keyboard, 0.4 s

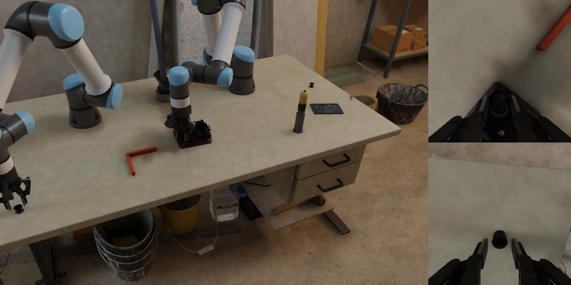R -670 908 901, 0 100 0, -88 0 -48, 40. L -127 891 1294, 1 100 1, -85 0 52, 37. Camera 1715, 1 59 81, 100 -1 0

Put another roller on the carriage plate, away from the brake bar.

R> f20 w1 x1
